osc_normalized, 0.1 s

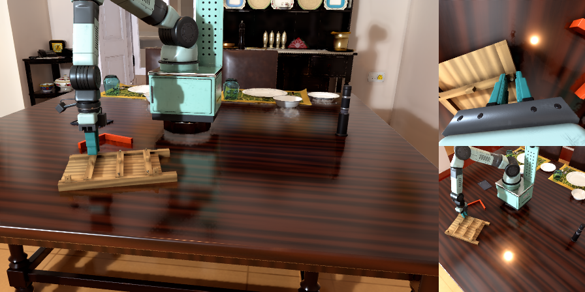R 419 -209 39, 1 1 -100, -97 -23 -1, 21. Camera 1436 313 429, -94 -12 -33, -13 99 1

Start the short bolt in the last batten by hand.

[0.005, -0.002, 0.000, 0.001, -0.004, -0.128, 0.56]
